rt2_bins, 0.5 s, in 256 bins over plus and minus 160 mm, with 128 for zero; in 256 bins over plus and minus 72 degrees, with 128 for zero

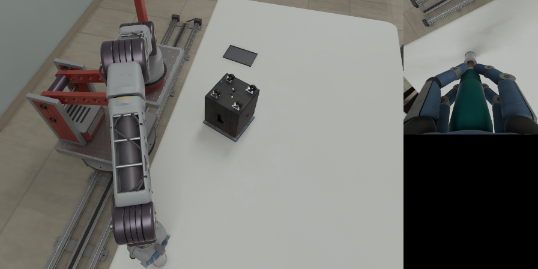R 592 -666 176, -2 1 -100, 36 93 1, 9, tips 20 -12 145, 18 13 146, -18 6 144, -18 -6 143. Base. Camera 764 -795 1001, -14 52 -84, 96 27 0

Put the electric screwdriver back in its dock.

0 127 128 95 128 128 128 254 128 128 128 128 128 128 128 128 128 128 129 128 128 128 128
